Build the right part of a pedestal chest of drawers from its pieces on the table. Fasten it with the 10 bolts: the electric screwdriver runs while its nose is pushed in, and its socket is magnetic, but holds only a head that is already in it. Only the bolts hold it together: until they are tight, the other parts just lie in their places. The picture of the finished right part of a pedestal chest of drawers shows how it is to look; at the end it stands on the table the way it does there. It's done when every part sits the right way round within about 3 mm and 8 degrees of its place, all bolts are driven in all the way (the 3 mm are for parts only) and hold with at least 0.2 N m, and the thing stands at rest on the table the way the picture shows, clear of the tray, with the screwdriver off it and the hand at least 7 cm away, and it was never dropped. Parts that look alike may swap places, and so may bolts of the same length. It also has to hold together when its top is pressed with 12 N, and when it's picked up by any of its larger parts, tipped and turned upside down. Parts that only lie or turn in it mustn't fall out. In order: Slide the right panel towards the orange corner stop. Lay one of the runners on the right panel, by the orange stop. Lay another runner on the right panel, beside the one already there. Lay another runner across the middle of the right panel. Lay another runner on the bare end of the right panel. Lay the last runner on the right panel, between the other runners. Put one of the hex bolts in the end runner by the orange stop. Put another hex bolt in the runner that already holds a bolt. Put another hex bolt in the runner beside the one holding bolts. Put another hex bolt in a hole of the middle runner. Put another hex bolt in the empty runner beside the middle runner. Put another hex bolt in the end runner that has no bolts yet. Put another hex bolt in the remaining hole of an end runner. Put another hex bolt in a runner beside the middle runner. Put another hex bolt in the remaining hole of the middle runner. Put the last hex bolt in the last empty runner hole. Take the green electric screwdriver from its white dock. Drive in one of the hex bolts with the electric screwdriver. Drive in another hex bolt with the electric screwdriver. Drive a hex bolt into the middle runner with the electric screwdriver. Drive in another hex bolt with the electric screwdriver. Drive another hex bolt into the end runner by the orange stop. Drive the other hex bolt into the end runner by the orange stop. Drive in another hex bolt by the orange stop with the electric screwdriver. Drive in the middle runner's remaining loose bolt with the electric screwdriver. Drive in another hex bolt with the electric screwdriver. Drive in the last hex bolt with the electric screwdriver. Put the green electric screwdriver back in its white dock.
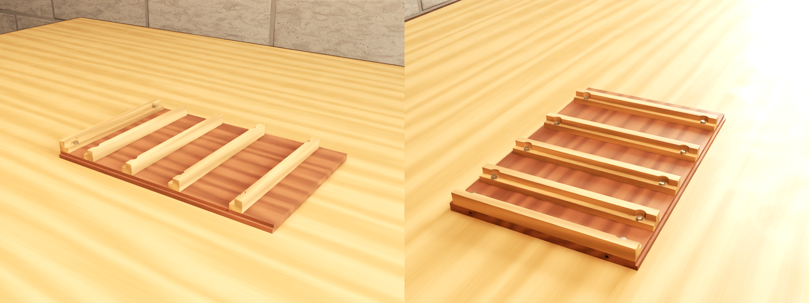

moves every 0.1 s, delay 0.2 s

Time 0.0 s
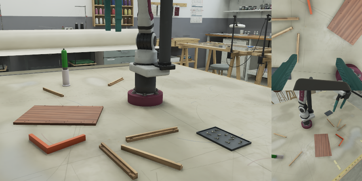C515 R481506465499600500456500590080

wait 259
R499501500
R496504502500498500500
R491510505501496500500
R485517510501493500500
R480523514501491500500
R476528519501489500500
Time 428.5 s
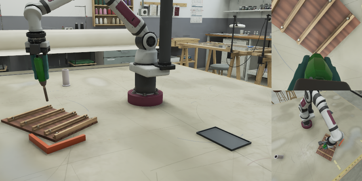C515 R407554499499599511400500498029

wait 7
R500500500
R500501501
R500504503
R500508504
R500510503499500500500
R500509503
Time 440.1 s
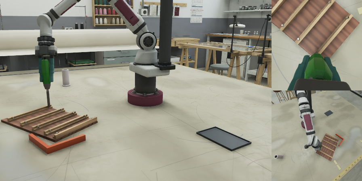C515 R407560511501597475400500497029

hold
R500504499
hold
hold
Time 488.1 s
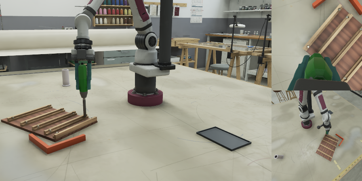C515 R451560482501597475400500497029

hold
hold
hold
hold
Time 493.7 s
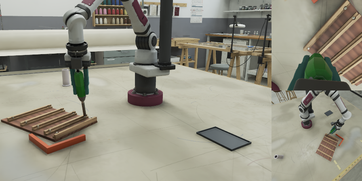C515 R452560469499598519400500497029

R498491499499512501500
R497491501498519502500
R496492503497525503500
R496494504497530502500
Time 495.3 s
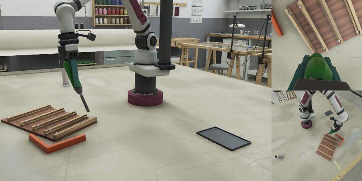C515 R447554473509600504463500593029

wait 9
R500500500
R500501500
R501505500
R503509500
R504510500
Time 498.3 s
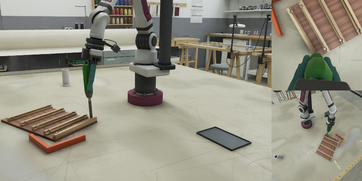C515 R457558477479597492463500593029

hold
hold
hold
hold
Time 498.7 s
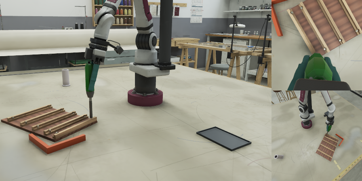C515 R457558477477597491463500593029

hold
hold
hold
hold
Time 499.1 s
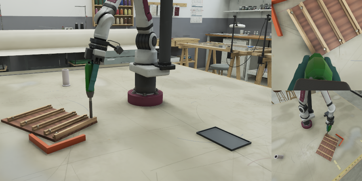C515 R457558477477597491463500593029

hold
hold
hold
R500499500
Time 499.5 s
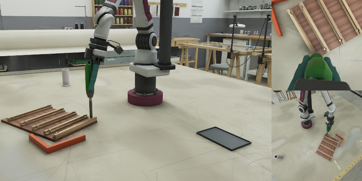C515 R457558477477597491463500593029

hold
R500501500
R500503500
R500504500
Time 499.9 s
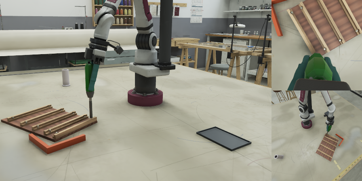C515 R457558477477597491463500593029

R500505500
hold
R499504500
hold
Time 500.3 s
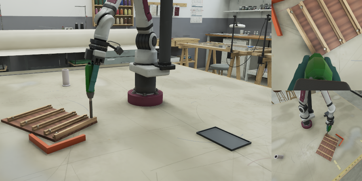C515 R458559477477597491463500593029

hold
hold
R499504499
hold
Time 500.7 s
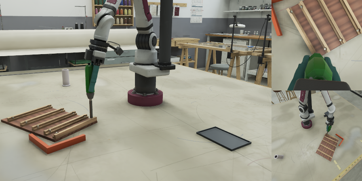C515 R458559477477597491463500593029

R500503500
hold
hold
R499504500
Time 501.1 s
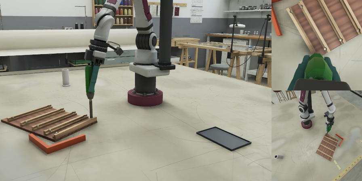C515 R458560477477597492463499593029

hold
hold
hold
hold
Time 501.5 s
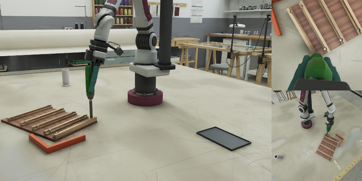C515 R458560477477597491463499593029

R500503500
hold
hold
hold
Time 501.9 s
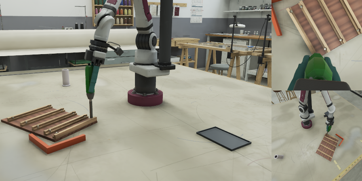C515 R458560477477597491463499593029

R499504500
R500504500
hold
hold
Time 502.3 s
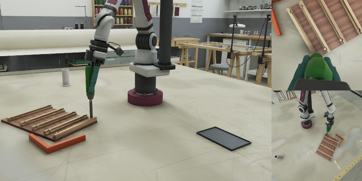C515 R458560477477597491463499593029

R499504500
hold
hold
hold
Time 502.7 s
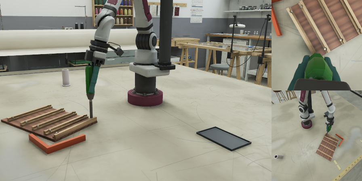C515 R458560477477597492463499593029

hold
hold
hold
R499504501
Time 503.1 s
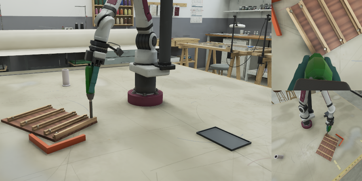C515 R458560477477597492463499593029

hold
R499503500
hold
hold
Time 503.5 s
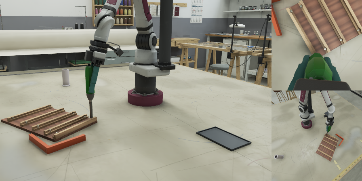C515 R458560477477597491463500593029

R500504500
hold
hold
hold
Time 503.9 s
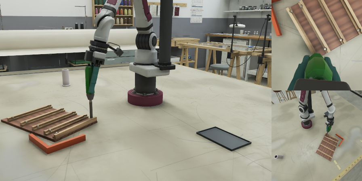C515 R458560477477597491463500593029

hold
hold
hold
hold
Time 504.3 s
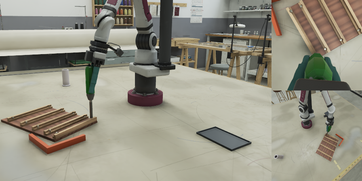C515 R458561477477597491463499593029

hold
hold
hold
hold
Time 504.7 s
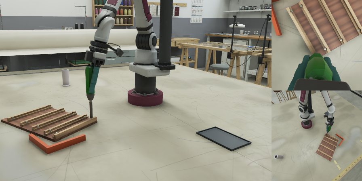C515 R458561477477597491462499593029

hold
hold
hold
hold
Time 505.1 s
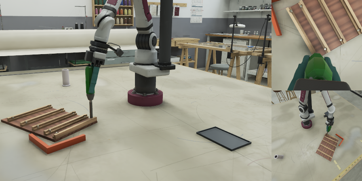C515 R458561477477597491463499593029

hold
hold
hold
hold
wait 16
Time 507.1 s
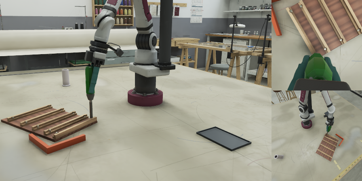C515 R458561477477597491463499593029

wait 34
R500502501
R500501500
R499499500
R497498499500501498500
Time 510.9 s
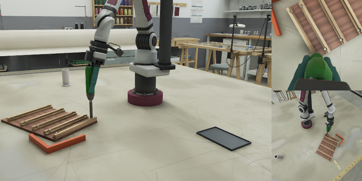C515 R458560477477597491463500593029

R495499498501501496500
R493500497502500494500
R492500496502500492500
R491501495503500492500
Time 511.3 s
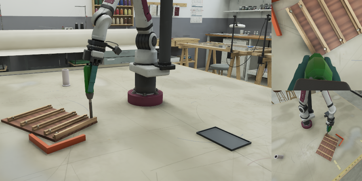C515 R457560476481598493464500593029

R490501495503500492500
R490501496502500492500
R490502496502500493500
R490502496503500493500
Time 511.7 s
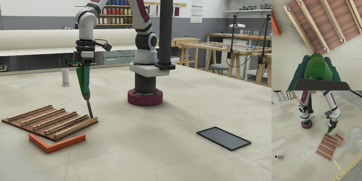C515 R453560474498600499463500593029

R490501496503500492500
R491501496502500493500
R492501497502501494500
R493499498502500496500
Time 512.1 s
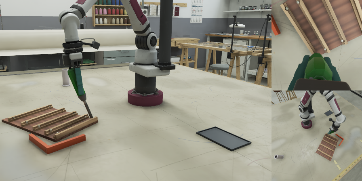C515 R449561473511599504463500593029

R495497499501500498500
R496497499
R498497499
R499496500
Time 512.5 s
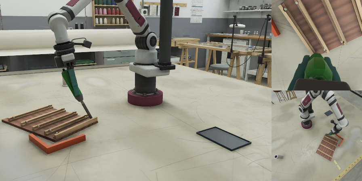C515 R446561472518598507463500593029

R499494499501501499500
R497493498501504500500
R495491497501510501500
R494491495501517503500
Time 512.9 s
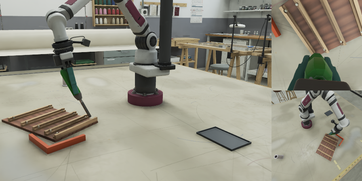C515 R445559472518598507464500593029

R494493492502525504500
R494495491502530504500
R493496490502533504500
R493496489502535504500
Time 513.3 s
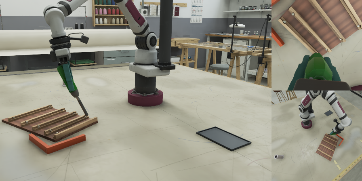C515 R443556469516599505489497599029

R494497490501536504500
R494497490501536504500
R494496489500536503500
R494496489500536503500
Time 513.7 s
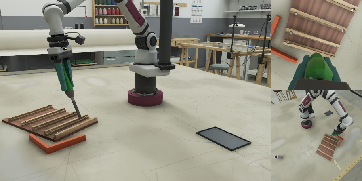C515 R440555465511599500547495588029

R493496489500536503500
R494496489499535502500
R495497489498535501500
R495498490498532501500
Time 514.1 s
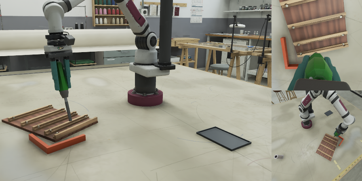C515 R437554460506600496582497557029

R495499492498526501500
R496500495498518501500
R498501497499511500500
R499501498500505500500
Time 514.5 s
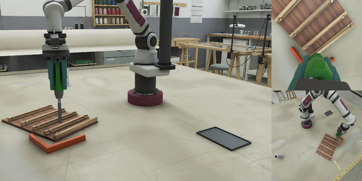C515 R435553456501600491599500513029

R500500499500502500500
hold
hold
hold
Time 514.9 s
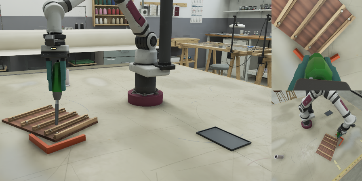C515 R435554455500600491600500502029

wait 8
R500500500
R500502499
R501506497
R502509496
R502509496
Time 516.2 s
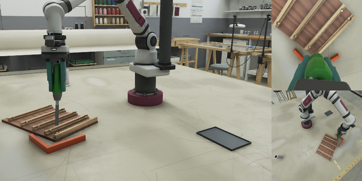C515 R435555455500600490600500502029

R501508496
R501506496
R501503496
R500500496501500500500
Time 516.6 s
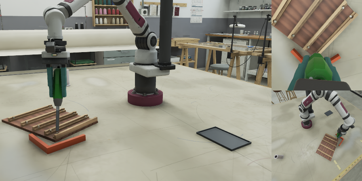C515 R435559453500600491600500502029

R500498496502500500500
R499497493504500499500
R498497490507500500500
R499497488509500500500
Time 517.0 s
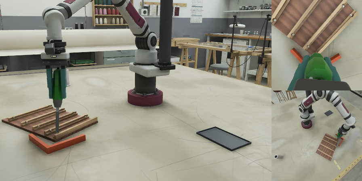C515 R435559451500600494600500502029

R500498488510500501500
R501499488510500500500
R500499488510500500500
R500499489509499500500
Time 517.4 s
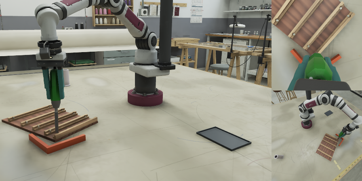C515 R435558446500599512600500502029

R500501491507500500500
R500501495505500500500
R500500497502500500500
R499499499501500500500
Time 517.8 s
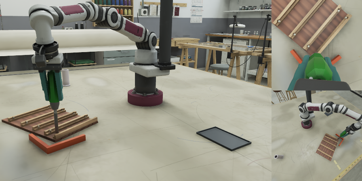C515 R436558443500597524600500502029

hold
hold
hold
hold
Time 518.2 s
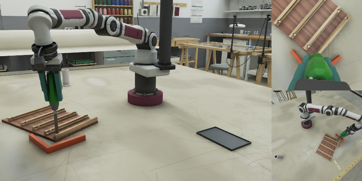C515 R435558442500597525600499502029

hold
hold
hold
hold
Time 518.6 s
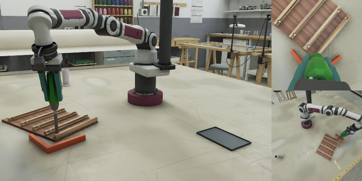C515 R435558442500597525600499502029

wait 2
R500500500
hold
R500501500
R500503501
R500505500
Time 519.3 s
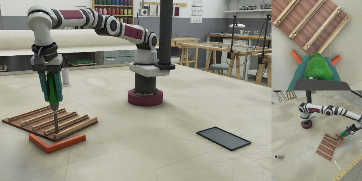C515 R435558442500597525600500502029

R500505500
R500505499
R499505500
R499505500
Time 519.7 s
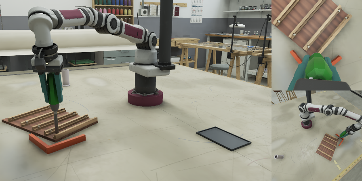C515 R435559442500597525600500502029

hold
hold
hold
R500504501
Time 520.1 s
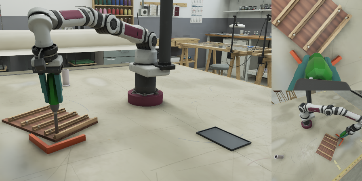C515 R435559442500597525600499502029

hold
hold
R500504500
hold
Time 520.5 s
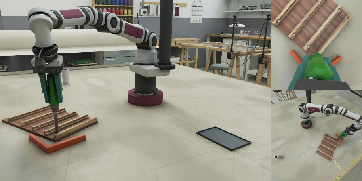C515 R435560443500597525600500502029

R499504500
hold
hold
hold
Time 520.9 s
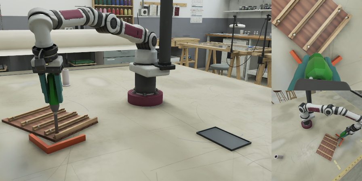C515 R435560443500597525600499502029

hold
hold
hold
hold
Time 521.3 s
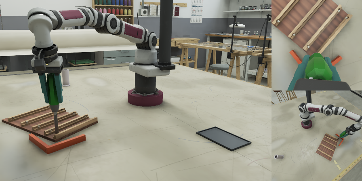C515 R435560443500597525600499502029

hold
R499503500
hold
hold
